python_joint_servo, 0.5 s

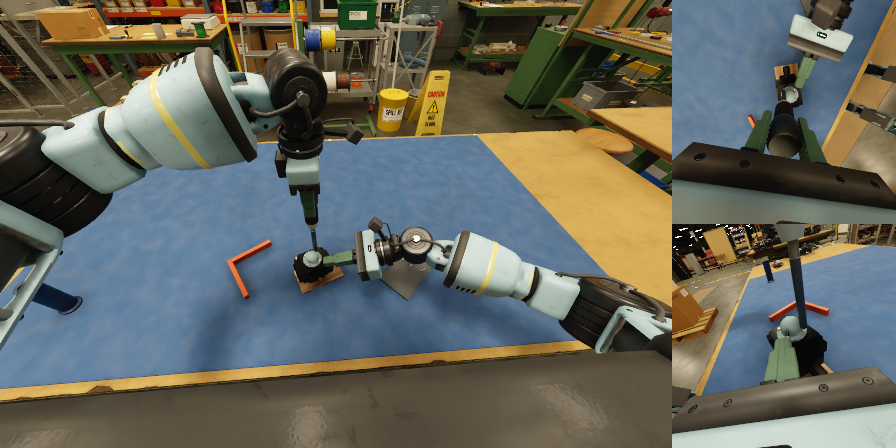R joints 69 39 -73 97 -54 32 -78, 460 -8 859, 5 95 -30, 100 -5 0, 0. L joints 115 15 -81 89 -89 99 -15, 494 24 1029, 0 0 -100, -100 0 0, 35. Torso joints 436. Base. Head -4 50. Camera 174 -5 1342, 64 -5 -76, -7 -100 0
right.servo_j([1.198, 0.683, -1.268, 1.692, -0.950, 0.563, -1.362])
right.gripper.move(0.000)
left.servo_j([2.005, 0.257, -1.407, 1.553, -1.549, 1.736, -0.268])
left.gripper.move(0.035)
torso.move(0.436)
base.move(0.000, 0.000, 0.000)
head.move(-0.071, 0.872)

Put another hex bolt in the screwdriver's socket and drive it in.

right.servo_j([1.203, 0.682, -1.279, 1.686, -0.959, 0.563, -1.354])
left.servo_j([1.997, 0.258, -1.412, 1.554, -1.556, 1.728, -0.269])
left.gripper.move(0.000)
